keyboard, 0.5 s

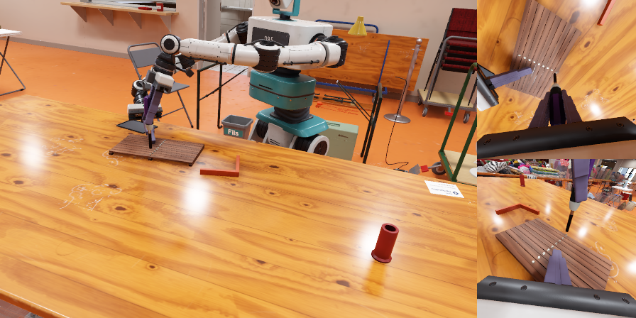R -293 538 1213, 35 53 -77, -91 0 -42, 0. L -281 417 1115, -31 94 -14, 43 0 -90, 27. Base. Camera 570, 3 44 90, 100 -7 0

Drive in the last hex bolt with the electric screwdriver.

L> a2 r4 s5 x27
